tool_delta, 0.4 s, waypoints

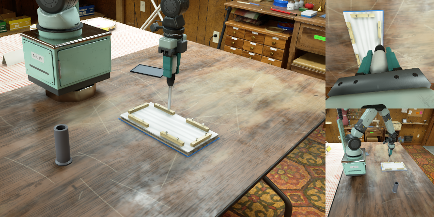R 51 483 1208, 0 100 0, 56 0 83, 35. Camera 655, 2 46 89, 100 -5 0

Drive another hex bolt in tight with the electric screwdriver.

R501499504500501500490
